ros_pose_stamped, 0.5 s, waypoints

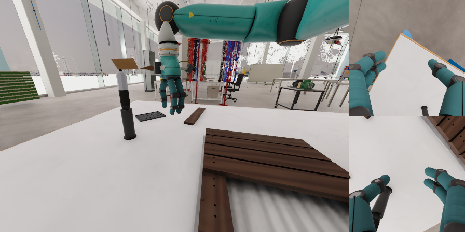R 512 -219 129, 0 0 -100, -100 3 0, 64, tips 0 -41 146, 12 41 146, -12 40 146. L 601 376 168, 0 0 -100, 96 -29 0, 79, tips 0 49 145, 12 -48 147, -12 -48 146. Base. Head -30 20. Camera 181 -47 230, 81 -47 -34, -50 -87 0
right_pose: {position: {x: 0.5124, y: -0.2195, z: 0.1292}, orientation: {x: 0.696, y: -0.718, z: -0.002, w: 0.001}}
right_gripper: {position: 0.0643}
right_thumb: {thumb_x: 0.0000, thumb_y: -0.0409, thumb_z: 0.1457}
right_index: {index_x: 0.0115, index_y: 0.0406, index_z: 0.1464}
right_middle: {middle_x: -0.0115, middle_y: 0.0404, middle_z: 0.1463}
left_pose: {position: {x: 0.6007, y: 0.3761, z: 0.1685}, orientation: {x: 0.802, y: 0.597, z: 0.001, w: 0.000}}
left_gripper: {position: 0.0794}
left_thumb: {thumb_x: 0.0000, thumb_y: 0.0489, thumb_z: 0.1452}
left_index: {index_x: 0.0115, index_y: -0.0475, index_z: 0.1466}
left_middle: {middle_x: -0.0115, middle_y: -0.0476, middle_z: 0.1463}
base: {forward: 0.0000, left: 0.0000, turn_left: 0.000}
head: {pan: -0.524, tilt: 0.348}

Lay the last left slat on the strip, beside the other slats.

right_pose: {position: {x: 0.5498, y: -0.3288, z: 0.1029}, orientation: {x: 0.831, y: -0.556, z: 0.001, w: 0.002}}
right_gripper: {position: 0.0678}
right_thumb: {thumb_x: 0.0000, thumb_y: -0.0437, thumb_z: 0.1455}
right_index: {index_x: 0.0115, index_y: 0.0421, index_z: 0.1464}
right_middle: {middle_x: -0.0115, middle_y: 0.0419, middle_z: 0.1467}
left_gripper: {position: 0.0801}
left_thumb: {thumb_x: 0.0000, thumb_y: 0.0486, thumb_z: 0.1451}
left_index: {index_x: 0.0115, index_y: -0.0479, index_z: 0.1466}
left_middle: {middle_x: -0.0115, middle_y: -0.0479, middle_z: 0.1463}
